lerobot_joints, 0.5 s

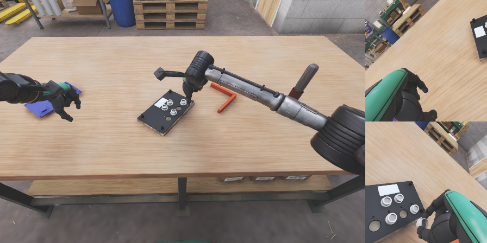R joints 71 22 -71 82 34 -73 57, 618 -36 83, -1 0 -100, 100 3 -1, 7, tips 15 30 124, 15 61 125, 7 44 65, -10 42 57, -22 41 52. L joints 59 78 -60 109 61 -52 32, 529 340 114, 0 0 -100, -100 9 0, 24, tips 15 -20 125, 15 -74 125, 6 -43 74, -10 -40 66, -21 -39 60. Torso joints 230. Base. Head -1 42. Camera 144 -2 516, 64 -2 -77, -2 -100 0
{"right_j1.pos": 71.1, "right_j2.pos": 22.4, "right_j3.pos": -71.0, "right_j4.pos": 82.5, "right_j5.pos": 34.0, "right_j6.pos": -72.7, "right_j7.pos": 56.9, "right_grip.pos": 8, "right_thumb_x.pos": 15.3, "right_thumb_y.pos": 30.1, "right_thumb_z.pos": 124.0, "right_index_x.pos": 15.5, "right_index_y.pos": 60.6, "right_index_z.pos": 125.4, "right_middle_x.pos": 6.5, "right_middle_y.pos": 44.4, "right_middle_z.pos": 64.8, "right_ring_x.pos": -10.0, "right_ring_y.pos": 42.0, "right_ring_z.pos": 57.4, "right_little_x.pos": -21.6, "right_little_y.pos": 41.3, "right_little_z.pos": 52.0, "left_j1.pos": 59.3, "left_j2.pos": 77.5, "left_j3.pos": -60.2, "left_j4.pos": 108.8, "left_j5.pos": 61.4, "left_j6.pos": -51.7, "left_j7.pos": 31.8, "left_grip.pos": 25, "left_thumb_x.pos": 14.8, "left_thumb_y.pos": -20.0, "left_thumb_z.pos": 124.5, "left_index_x.pos": 15.3, "left_index_y.pos": -74.0, "left_index_z.pos": 125.2, "left_middle_x.pos": 6.1, "left_middle_y.pos": -43.4, "left_middle_z.pos": 74.1, "left_ring_x.pos": -9.6, "left_ring_y.pos": -40.1, "left_ring_z.pos": 65.9, "left_little_x.pos": -21.3, "left_little_y.pos": -38.9, "left_little_z.pos": 59.6, "t1.pos": 229.9, "forward.pos": 0.0, "left.pos": 0.0, "turn_left.pos": 0.0, "pan.pos": -1.4, "tilt.pos": 41.9}

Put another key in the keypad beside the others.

{"right_j1.pos": 70.5, "right_j2.pos": 14.1, "right_j3.pos": -72.9, "right_j4.pos": 70.9, "right_j5.pos": 31.8, "right_j6.pos": -66.5, "right_j7.pos": 55.4, "right_grip.pos": 0, "right_thumb_x.pos": 16.1, "right_thumb_y.pos": 37.1, "right_thumb_z.pos": 122.3, "right_index_x.pos": 16.4, "right_index_y.pos": 54.1, "right_index_z.pos": 123.4, "right_middle_x.pos": 6.4, "right_middle_y.pos": 44.4, "right_middle_z.pos": 64.7, "right_ring_x.pos": -9.7, "right_ring_y.pos": 41.8, "right_ring_z.pos": 57.5, "right_little_x.pos": -21.2, "right_little_y.pos": 41.3, "right_little_z.pos": 51.9, "left_j1.pos": 59.2, "left_j2.pos": 77.5, "left_j3.pos": -60.2, "left_j4.pos": 108.8, "left_j5.pos": 61.4, "left_j6.pos": -51.6, "left_j7.pos": 31.8, "left_grip.pos": 25, "left_thumb_x.pos": 15.6, "left_thumb_y.pos": -20.1, "left_thumb_z.pos": 124.1, "left_index_x.pos": 15.2, "left_index_y.pos": -74.0, "left_index_z.pos": 125.2, "left_middle_x.pos": 6.0, "left_middle_y.pos": -43.4, "left_middle_z.pos": 74.3, "left_ring_x.pos": -9.6, "left_ring_y.pos": -40.1, "left_ring_z.pos": 65.4, "left_little_x.pos": -20.5, "left_little_y.pos": -38.8, "left_little_z.pos": 59.5, "t1.pos": 230.5, "forward.pos": 0.0, "left.pos": -0.1, "turn_left.pos": 0.0, "pan.pos": -1.4, "tilt.pos": 41.9}
